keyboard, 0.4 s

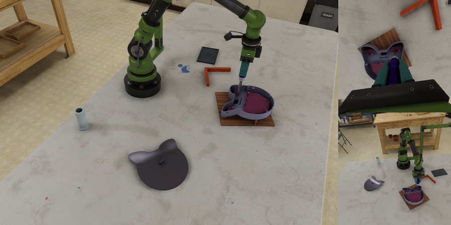R 313 651 907, 1 100 1, 29 -1 96, 28. Camera 811, 1 70 71, 100 -1 0

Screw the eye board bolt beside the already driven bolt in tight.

> x28
